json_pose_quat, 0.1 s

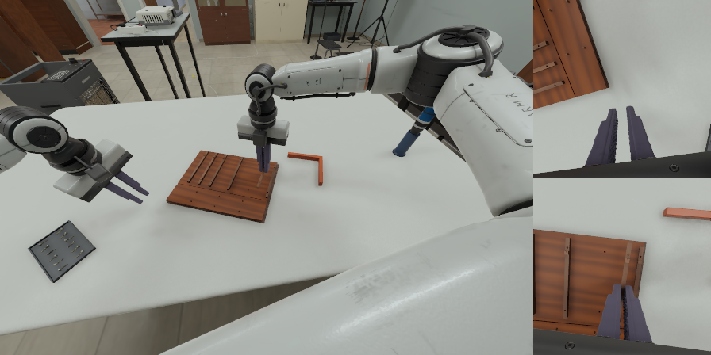R 516 -154 66, -1 0 -100, -57 -82 1, 6. L 534 217 65, 16 -9 -98, -73 66 -18, 15. Base. Head -20 50. Camera 142 -26 487, 60 -22 -77, -34 -94 0
{"right": {"position": [0.516, -0.154, 0.066], "rotation": [0.004, 0.955, -0.298, -0.006], "gripper": 0.006}, "left": {"position": [0.534, 0.217, 0.065], "rotation": [0.053, -0.403, 0.910, -0.075], "gripper": 0.015}, "base": [0.000, 0.000, 0.000], "head": [-0.348, 0.875]}

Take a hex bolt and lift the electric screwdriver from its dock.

{"right": {"position": [0.530, -0.128, 0.054], "rotation": [-0.001, 0.958, -0.285, -0.001], "gripper": 0.000}, "left": {"position": [0.525, 0.237, 0.064], "rotation": [0.040, -0.471, 0.878, -0.072]}}
